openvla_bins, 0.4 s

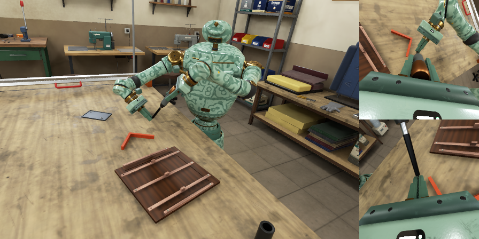R -152 -7 1094, 68 73 11, -36 45 -81, 2. L -51 -110 989, -71 49 50, 7 -66 75, 30. Base. Camera 598, 8 -89 -45

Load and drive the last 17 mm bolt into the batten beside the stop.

128 128 128 128 129 127 39 128 128 128 128 128 128 1 128 128 128
